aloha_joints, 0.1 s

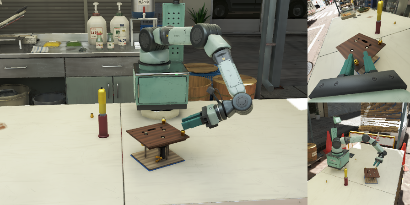R joints -30 74 -7 63 -42 93 -36, 508 40 150, -17 -90 -39, -98 19 0, 30. Camera 1838 -211 707, -94 9 -33, 9 100 1
[-0.521, 1.290, -0.119, 1.099, -0.731, 1.627, -0.623, 0.32]

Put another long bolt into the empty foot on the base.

[-0.549, 1.231, -0.095, 1.183, -0.665, 1.644, -0.547, 0.28]
